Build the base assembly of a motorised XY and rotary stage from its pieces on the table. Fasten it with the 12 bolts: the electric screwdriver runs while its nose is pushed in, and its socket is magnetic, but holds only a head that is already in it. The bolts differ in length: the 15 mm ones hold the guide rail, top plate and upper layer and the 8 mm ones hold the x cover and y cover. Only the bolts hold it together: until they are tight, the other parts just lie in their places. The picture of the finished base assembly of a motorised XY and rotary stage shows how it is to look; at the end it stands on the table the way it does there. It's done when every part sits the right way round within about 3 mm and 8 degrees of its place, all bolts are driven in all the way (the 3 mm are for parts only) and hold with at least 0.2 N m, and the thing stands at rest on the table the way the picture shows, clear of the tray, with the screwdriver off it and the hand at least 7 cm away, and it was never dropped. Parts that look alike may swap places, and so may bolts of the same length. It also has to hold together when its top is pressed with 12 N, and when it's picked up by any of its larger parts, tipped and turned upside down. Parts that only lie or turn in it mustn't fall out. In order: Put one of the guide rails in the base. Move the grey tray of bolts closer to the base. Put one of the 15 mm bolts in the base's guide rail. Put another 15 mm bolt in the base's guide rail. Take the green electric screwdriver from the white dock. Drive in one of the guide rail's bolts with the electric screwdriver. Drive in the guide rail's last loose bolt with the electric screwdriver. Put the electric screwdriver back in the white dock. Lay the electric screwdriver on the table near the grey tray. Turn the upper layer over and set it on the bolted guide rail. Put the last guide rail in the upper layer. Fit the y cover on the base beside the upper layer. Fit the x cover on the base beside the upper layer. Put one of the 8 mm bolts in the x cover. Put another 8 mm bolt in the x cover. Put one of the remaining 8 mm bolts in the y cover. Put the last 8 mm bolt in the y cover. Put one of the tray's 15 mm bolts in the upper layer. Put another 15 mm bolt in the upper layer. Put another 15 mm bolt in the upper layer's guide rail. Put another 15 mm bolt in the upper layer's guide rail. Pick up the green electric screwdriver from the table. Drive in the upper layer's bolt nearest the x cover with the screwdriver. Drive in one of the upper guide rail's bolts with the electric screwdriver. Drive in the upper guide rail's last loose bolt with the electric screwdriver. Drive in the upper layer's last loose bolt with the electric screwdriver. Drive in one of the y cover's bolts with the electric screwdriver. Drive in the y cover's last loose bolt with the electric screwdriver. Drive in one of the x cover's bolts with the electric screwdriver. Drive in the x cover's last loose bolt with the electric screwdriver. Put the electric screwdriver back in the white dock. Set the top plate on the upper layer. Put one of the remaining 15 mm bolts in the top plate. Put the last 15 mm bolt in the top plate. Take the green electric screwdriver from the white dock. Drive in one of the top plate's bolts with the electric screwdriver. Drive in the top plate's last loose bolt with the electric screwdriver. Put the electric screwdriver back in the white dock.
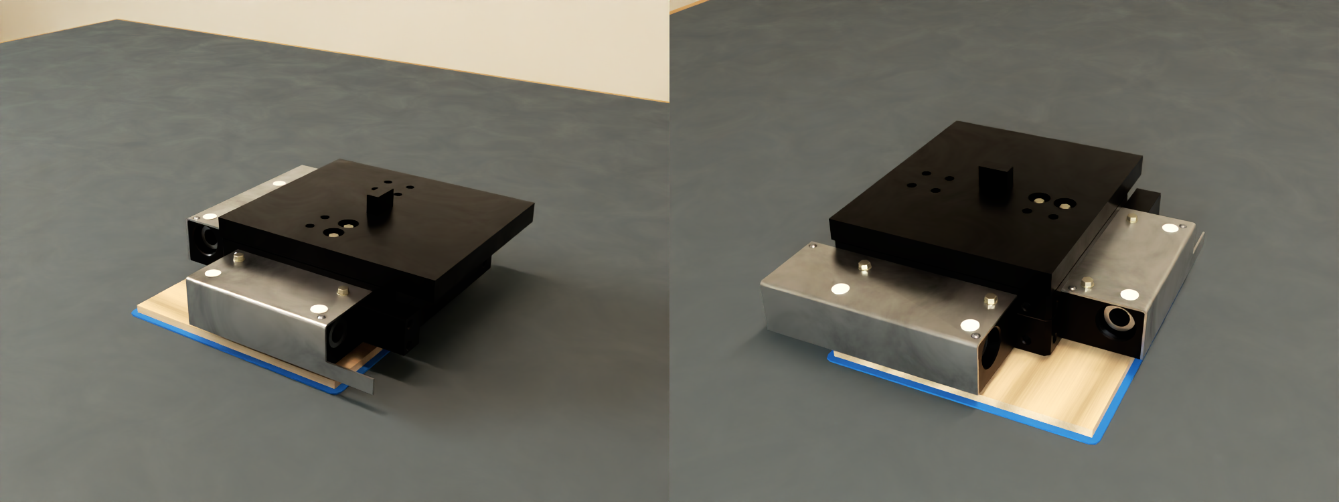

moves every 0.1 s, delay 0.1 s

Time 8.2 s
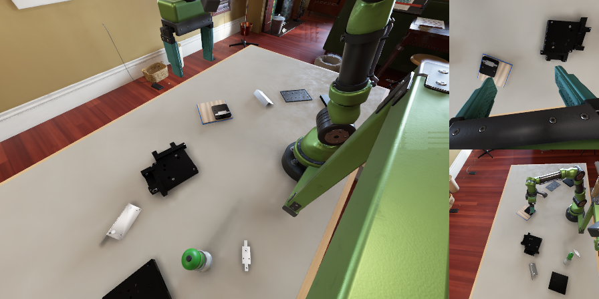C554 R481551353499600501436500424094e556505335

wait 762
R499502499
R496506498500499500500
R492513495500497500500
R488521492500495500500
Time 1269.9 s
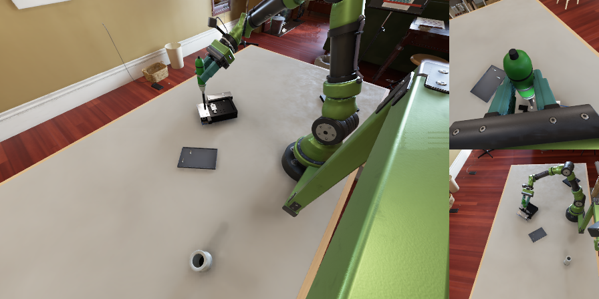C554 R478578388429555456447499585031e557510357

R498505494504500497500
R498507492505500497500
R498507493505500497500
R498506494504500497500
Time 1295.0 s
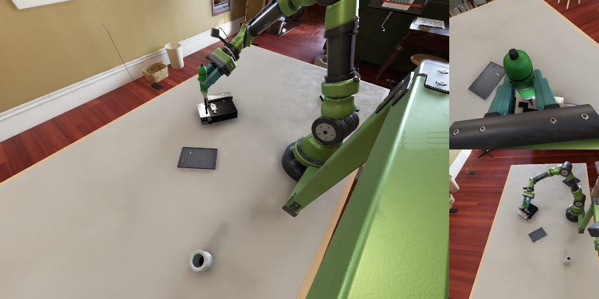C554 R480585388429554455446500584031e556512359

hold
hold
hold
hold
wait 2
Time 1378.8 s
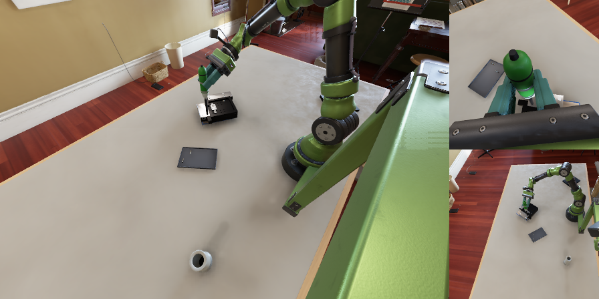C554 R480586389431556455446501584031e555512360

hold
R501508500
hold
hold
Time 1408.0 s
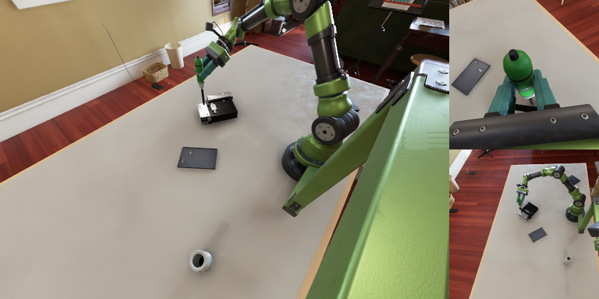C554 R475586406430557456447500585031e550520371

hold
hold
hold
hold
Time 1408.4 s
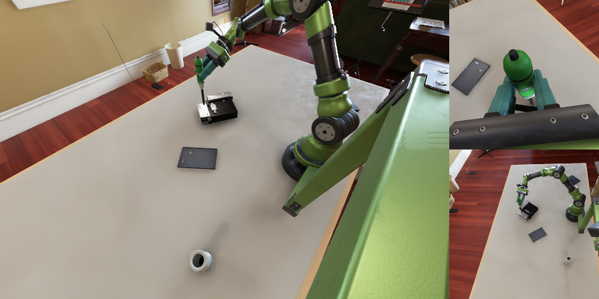C554 R475586406430557456447500585031e550520371

hold
hold
hold
hold
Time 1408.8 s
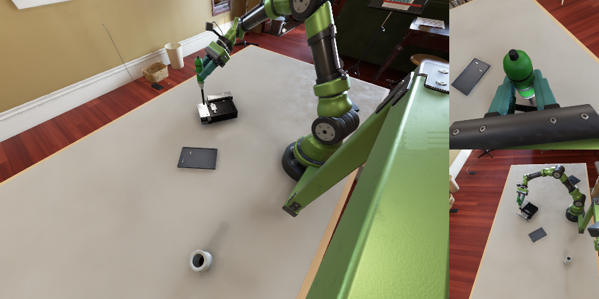C554 R475586406430557456447500585031e550520371

hold
hold
hold
hold
hold
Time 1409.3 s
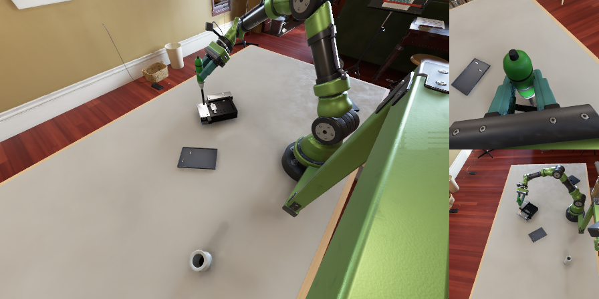C554 R475586406430557456447500585031e550520371

hold
hold
hold
hold
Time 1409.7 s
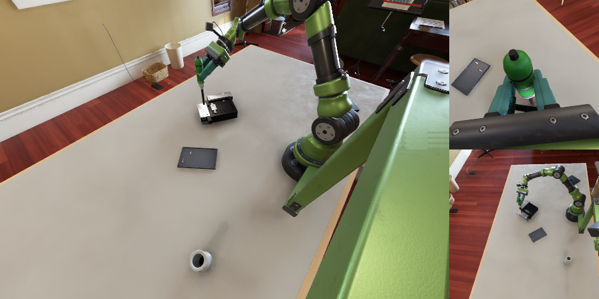C554 R475586406430557456447500585031e550520371

hold
hold
hold
hold
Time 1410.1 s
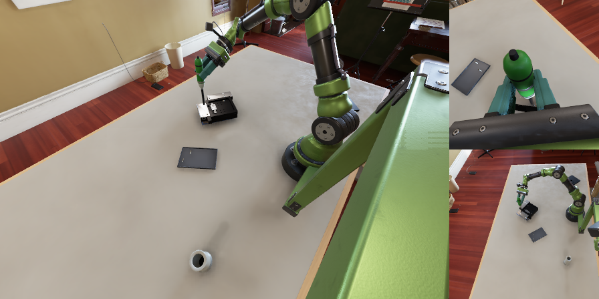C554 R475586406430557456447500585031e550520371

hold
hold
hold
hold
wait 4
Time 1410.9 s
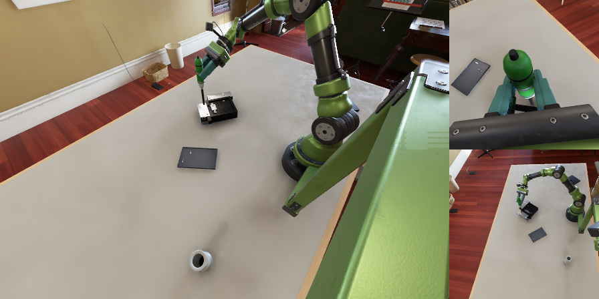C554 R475586406430557456447500585031e550520371

hold
hold
hold
hold
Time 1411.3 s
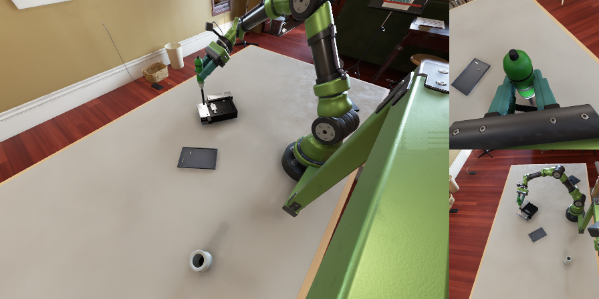C554 R475586406430557456447500585031e550520371

hold
hold
hold
hold
hold
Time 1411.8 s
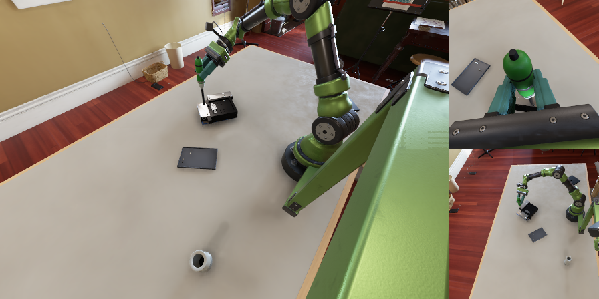C554 R475586406430557456447500585031e550520371

hold
hold
hold
hold
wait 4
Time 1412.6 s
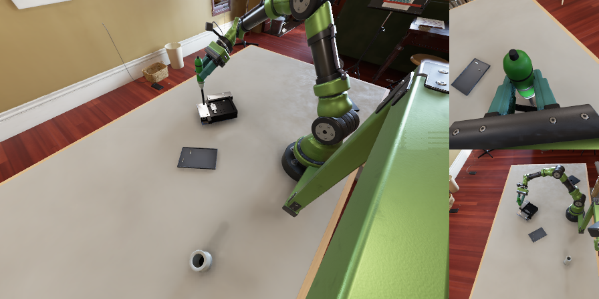C554 R475586406430557456447500585031e550520371

hold
hold
hold
hold
hold
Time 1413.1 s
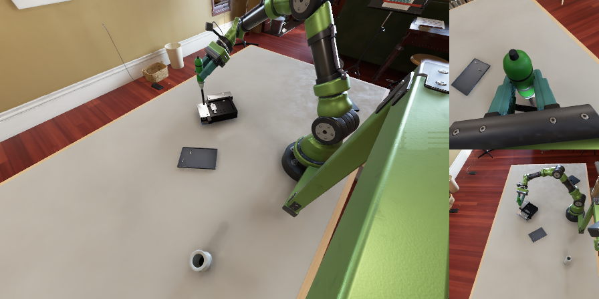C554 R475586406430557456447500585031e550520371

hold
hold
hold
hold
hold
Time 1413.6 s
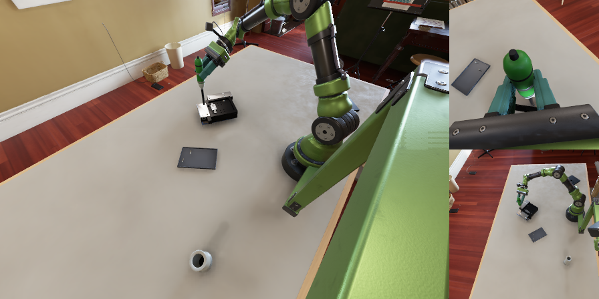C554 R475586406430557456447500585031e550520371

hold
R500505500
R500503500
R499498500
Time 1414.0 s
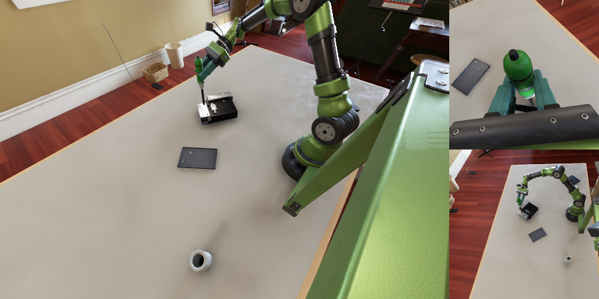C554 R475586406430556456447499585031e550520371

R500494502
R503490507
R506485514
R509487519
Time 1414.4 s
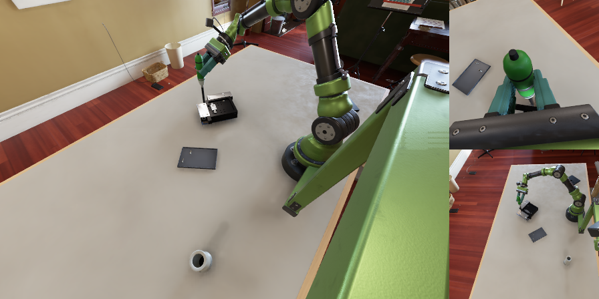C554 R476582408430557457447499585031e551520370

R510490520
R509493517
R506496512
R503498506
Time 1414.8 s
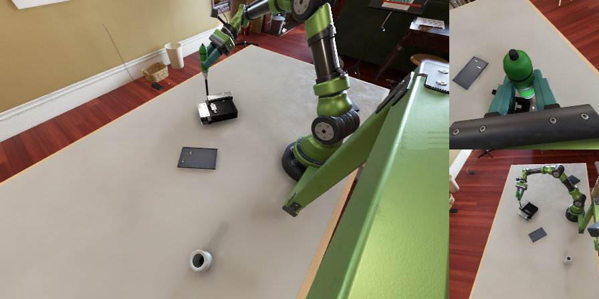C554 R479579416430557457447498585031e552522374

hold
hold
hold
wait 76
R499500500500499500500
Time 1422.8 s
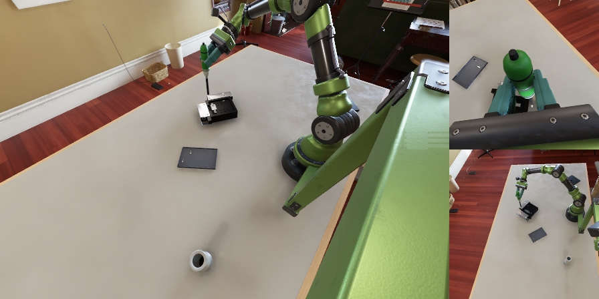C554 R480579417430557457447498585031e552522375

R498501501500499499500
R496503501499500496500
R495506502498500494500
R494507503498500494500
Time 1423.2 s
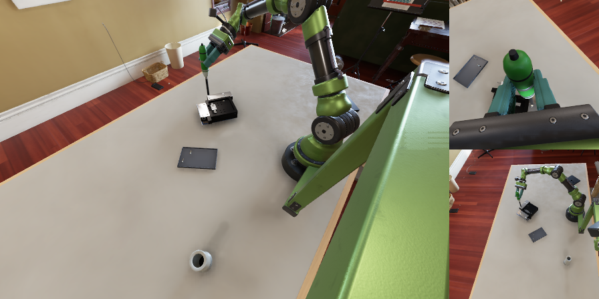C554 R478580417433559456446501584031e551524375

R494506502498500494500
R495505501499500496500
R498504501
R500503501
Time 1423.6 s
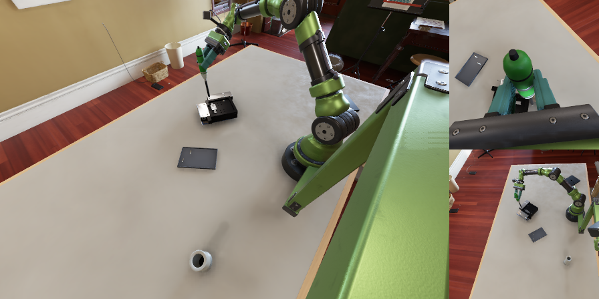C554 R476582418437563455447507584031e548527377

hold
R500500500
R500500500
hold
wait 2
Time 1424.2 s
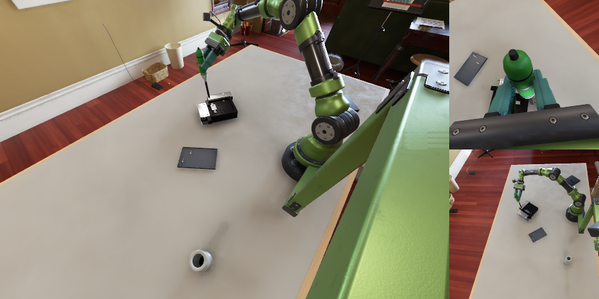C554 R476583418437563455447507584031e547527378

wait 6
R501499500
hold
R501499499
R501500499
hold
hold
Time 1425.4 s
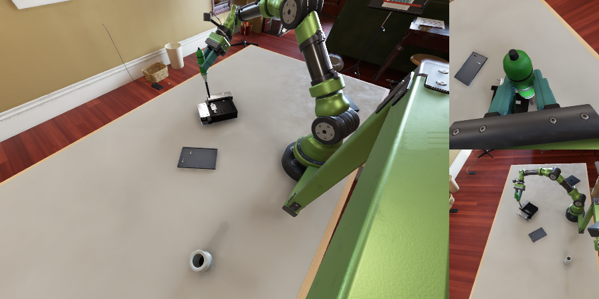C554 R477583418437563455447507584031e548527377

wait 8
R500500500
hold
R500501500
hold
R501501500
hold
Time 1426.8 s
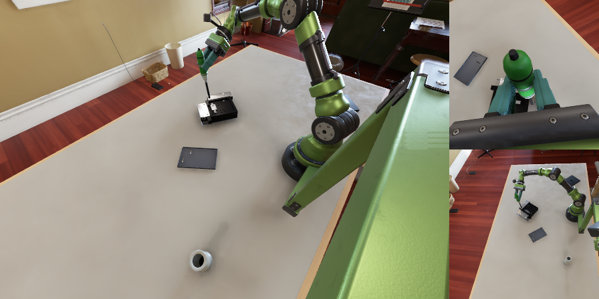C554 R477584418437563455447507584031e548527377

R502499500500500501500
R504499500500500502500
R506499499500500504500
R507499499501500505500
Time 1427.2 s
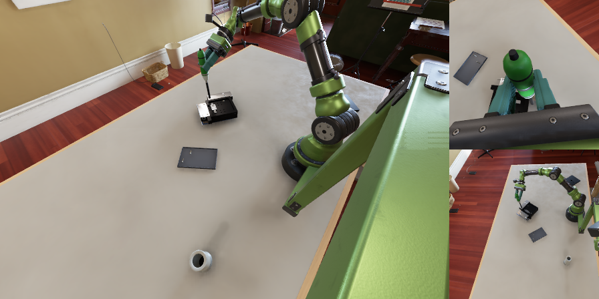C554 R478584418436562455447506584031e548527377

R507498499501500505500
R507498499500500504500
R506499499500500504500
hold
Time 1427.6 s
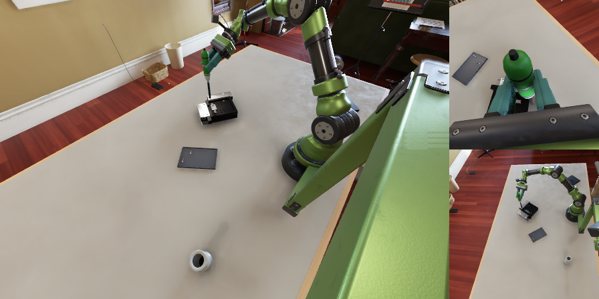C554 R481584417431557456446501584031e551525377

hold
hold
hold
hold
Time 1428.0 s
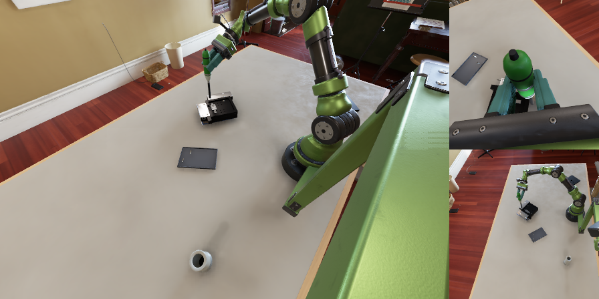C554 R481584417431557456446500584031e552524377

R501500500
R501502500
R501504500
R500506500
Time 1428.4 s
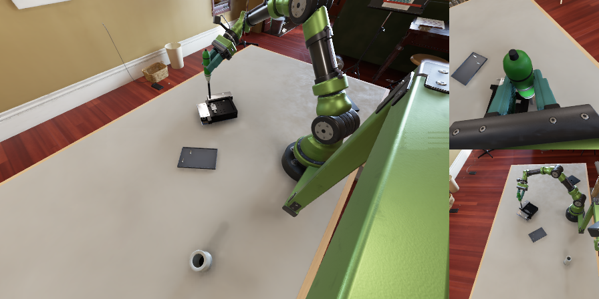C554 R481584417430557456446500584031e552524377

R500507500
R500506500
hold
hold
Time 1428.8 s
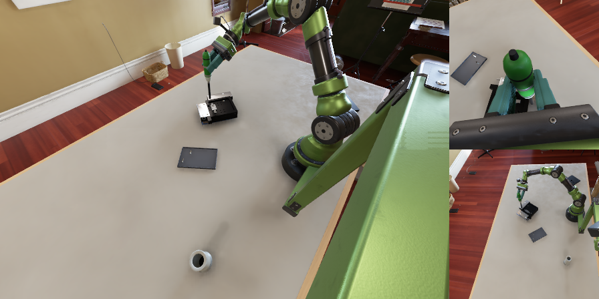C554 R481585417430556456446500584031e552525377

R500505499
hold
hold
hold
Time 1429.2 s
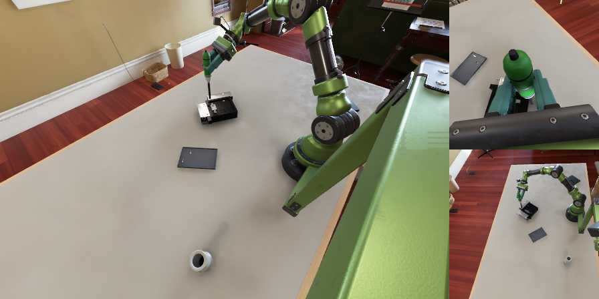C554 R481585417430557456446500584031e552524377

hold
hold
R500505499
hold
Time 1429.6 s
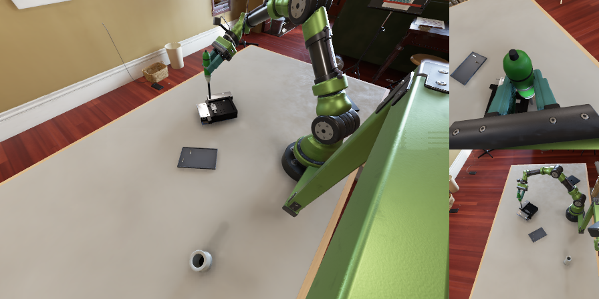C554 R481585417430557456446500584031e552524377

hold
R500505500
hold
hold
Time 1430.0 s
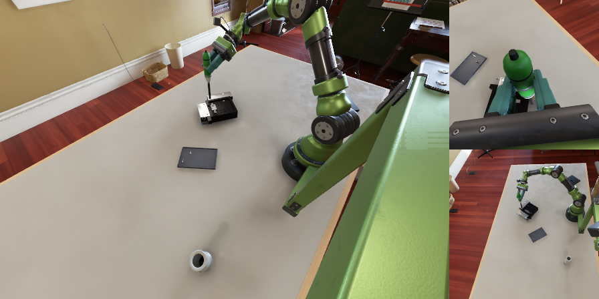C554 R481585417430557456446500584031e552525377

R500505499
hold
R500505499
hold
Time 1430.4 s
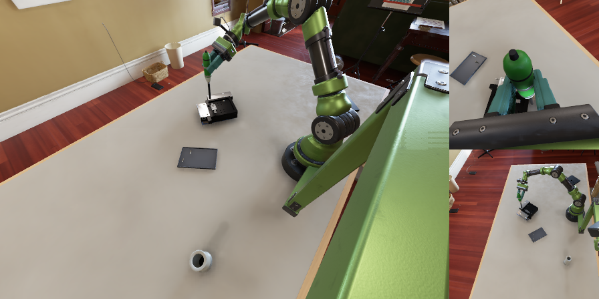C554 R481586417430557456446500584031e552525377

hold
R500505500
hold
hold
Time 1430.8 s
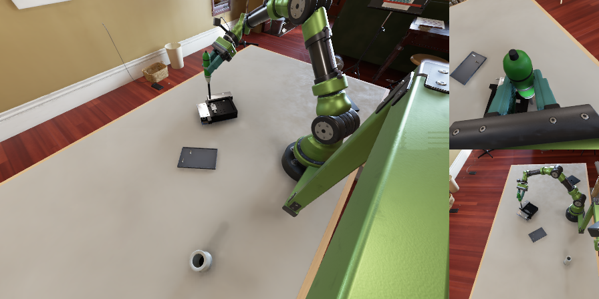C554 R481586417430557456446500584031e552525377

R500505499
hold
hold
hold
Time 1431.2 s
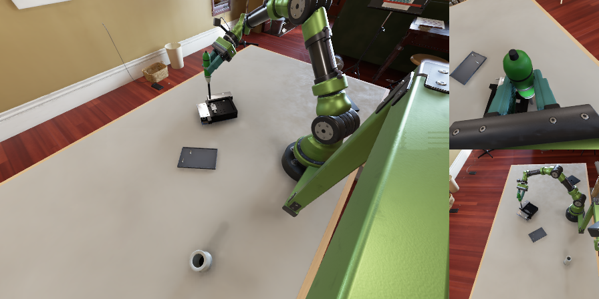C554 R481586417430557456446500584031e552525377

hold
hold
R500506499
hold
hold
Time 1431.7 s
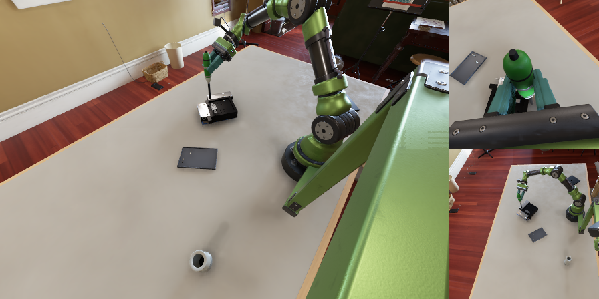C554 R481586417430557456446500584031e552525377

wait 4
Re503501503
hold
hold
R500505499
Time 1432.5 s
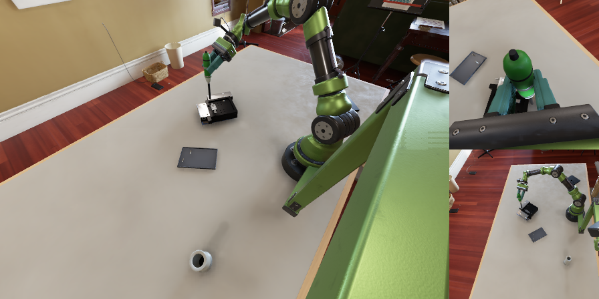C554 R481586417430556456446500584031e553525378

hold
hold
hold
hold
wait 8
